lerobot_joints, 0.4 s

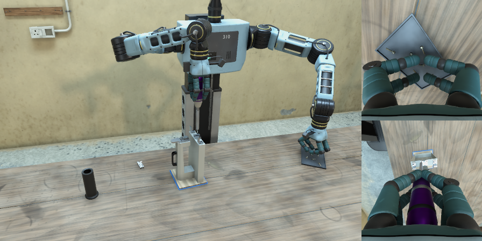R joints 95 47 -77 103 96 -105 57, 465 -186 341, 1 1 -100, 100 0 1, 0, tips 19 -6 129, 19 6 131, -19 12 130, -19 -13 131. L joints 77 59 -111 88 -96 57 -129, 467 338 22, 1 -2 -100, -95 -32 -1, 4, tips 19 10 108, 19 -10 109, -19 -11 109, -19 11 109. Torso joints 726. Base. Camera 1327 -441 709, -87 19 -46, 22 98 0
{"right_j1.pos": 94.6, "right_j2.pos": 46.9, "right_j3.pos": -76.6, "right_j4.pos": 102.6, "right_j5.pos": 96.4, "right_j6.pos": -104.8, "right_j7.pos": 56.7, "right_grip.pos": 0, "right_thumb_x.pos": 19.4, "right_thumb_y.pos": -6.1, "right_thumb_z.pos": 129.5, "right_index_x.pos": 18.6, "right_index_y.pos": 5.6, "right_index_z.pos": 130.9, "right_middle_x.pos": -18.6, "right_middle_y.pos": 12.2, "right_middle_z.pos": 130.4, "right_ring_x.pos": -18.6, "right_ring_y.pos": -13.3, "right_ring_z.pos": 131.1, "left_j1.pos": 77.1, "left_j2.pos": 58.5, "left_j3.pos": -110.8, "left_j4.pos": 87.7, "left_j5.pos": -95.7, "left_j6.pos": 56.8, "left_j7.pos": -129.3, "left_grip.pos": 4, "left_thumb_x.pos": 18.6, "left_thumb_y.pos": 10.4, "left_thumb_z.pos": 108.4, "left_index_x.pos": 18.6, "left_index_y.pos": -10.3, "left_index_z.pos": 108.5, "left_middle_x.pos": -18.6, "left_middle_y.pos": -11.0, "left_middle_z.pos": 108.9, "left_ring_x.pos": -18.6, "left_ring_y.pos": 10.8, "left_ring_z.pos": 108.9, "t1.pos": 725.6, "forward.pos": 0.0, "left.pos": 0.0, "turn_left.pos": 0.0}

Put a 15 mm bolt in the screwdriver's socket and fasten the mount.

{"right_j1.pos": 94.6, "right_j2.pos": 46.9, "right_j3.pos": -77.2, "right_j4.pos": 102.8, "right_j5.pos": 96.2, "right_j6.pos": -104.2, "right_j7.pos": 56.7, "right_grip.pos": 0, "right_thumb_x.pos": 18.8, "right_thumb_y.pos": 1.4, "right_thumb_z.pos": 125.9, "right_index_x.pos": 18.6, "right_index_y.pos": -10.2, "right_index_z.pos": 122.6, "right_middle_x.pos": -18.6, "right_middle_y.pos": -2.4, "right_middle_z.pos": 124.5, "right_ring_x.pos": -18.6, "right_ring_y.pos": 3.0, "right_ring_z.pos": 124.2, "left_j1.pos": 77.0, "left_j2.pos": 58.5, "left_j3.pos": -110.8, "left_j4.pos": 87.6, "left_j5.pos": -95.8, "left_j6.pos": 56.6, "left_j7.pos": -129.2, "left_grip.pos": 4, "left_thumb_x.pos": 18.6, "left_thumb_y.pos": 10.0, "left_thumb_z.pos": 108.4, "left_index_x.pos": 18.6, "left_index_y.pos": -9.9, "left_index_z.pos": 108.4, "left_middle_x.pos": -18.6, "left_middle_y.pos": -10.5, "left_middle_z.pos": 109.2, "left_ring_x.pos": -18.6, "left_ring_y.pos": 10.3, "left_ring_z.pos": 109.2, "t1.pos": 726.5, "forward.pos": 0.0, "left.pos": 0.0, "turn_left.pos": 0.0}
